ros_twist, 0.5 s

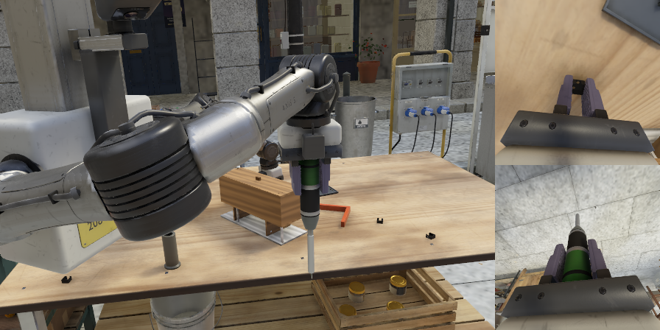R 468 53 384, 0 -1 -100, 88 47 0, 33. L 68 848 28, 7 11 -99, 83 -56 0, 18. Base. Camera 664 -569 629, -42 85 -30, 90 43 -6

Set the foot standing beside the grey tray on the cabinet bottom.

right_twist: {linear: {x: 0.000, y: 0.000, z: 0.000}, angular: {x: 0.00, y: 0.00, z: 0.00}}
right_gripper: {position: 0.001}
left_twist: {linear: {x: 0.153, y: -0.026, z: 0.084}, angular: {x: 0.00, y: 0.00, z: 0.05}}
left_gripper: {position: 0.000}
cmd_vel: {linear: {x: 0.000, y: 0.000}, angular: {z: 0.000}}
